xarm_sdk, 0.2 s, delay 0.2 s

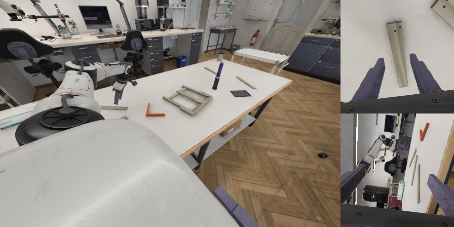R 250 61 939, 0 100 0, 0 0 -100, 128. L 193 833 837, -33 26 -91, -62 -78 0, 52. Base. Head 55 42. Camera 118 68 1311, 43 61 -67, 82 -57 0
right.set_servo_cartesian([249.7, 60.8, 939.5, -90.1, 0.0, -0.3])
right.set_gripper_position(850)
left.set_servo_cartesian([193.5, 833.0, 837.1, 179.8, 24.9, -38.6])
left.set_gripper_position(344)
base.move(0.0, 0.0, 0.0)
head.move(55.1, 42.0)

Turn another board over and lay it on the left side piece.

right.set_servo_cartesian([249.8, 60.9, 939.4, -90.1, 0.0, -0.3])
left.set_servo_cartesian([200.2, 825.0, 794.6, 179.8, 24.9, -39.1])
